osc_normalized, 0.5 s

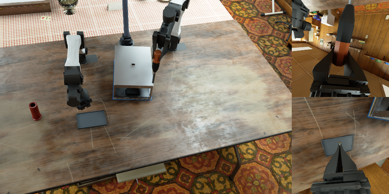R 451 -333 853, 3 29 -96, -10 95 29, 2. L 450 24 1089, 76 -55 -34, 58 81 0, 34. Camera 1401 -410 2071, -58 25 -78, 29 95 9

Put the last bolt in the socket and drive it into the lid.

[-0.177, 0.034, 0.119, 0.277, 0.109, -0.463, 0.99, 0.000, 0.000, 0.000, 0.000, 0.000, 0.000, 0.40]
